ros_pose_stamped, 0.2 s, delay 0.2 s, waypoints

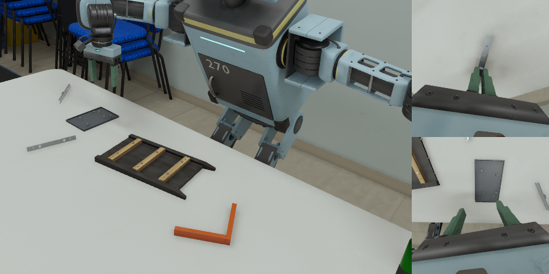R 393 -298 903, -1 0 -100, 26 -97 -1, 70. L 360 765 795, 0 0 -100, -61 -79 0, 7. Base. Camera 1208 744 1461, -69 -52 -50, -63 77 8
right_pose: {position: {x: 0.3934, y: -0.2976, z: 0.9030}, orientation: {x: -0.991, y: -0.132, z: 0.003, w: 0.002}}
right_gripper: {position: 0.0698}
left_pose: {position: {x: 0.3604, y: 0.7646, z: 0.7953}, orientation: {x: -0.947, y: 0.322, z: -0.001, w: 0.001}}
left_gripper: {position: 0.0068}
base: {forward: 0.0000, left: 0.0000, turn_left: 0.000}

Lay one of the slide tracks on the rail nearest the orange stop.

right_pose: {position: {x: 0.3933, y: -0.2979, z: 0.9030}, orientation: {x: -0.991, y: -0.132, z: 0.003, w: 0.002}}
left_pose: {position: {x: 0.3708, y: 0.6994, z: 0.8329}, orientation: {x: -0.948, y: 0.318, z: 0.001, w: 0.001}}
left_gripper: {position: 0.0000}
base: {forward: 0.0000, left: -0.0004, turn_left: 0.000}
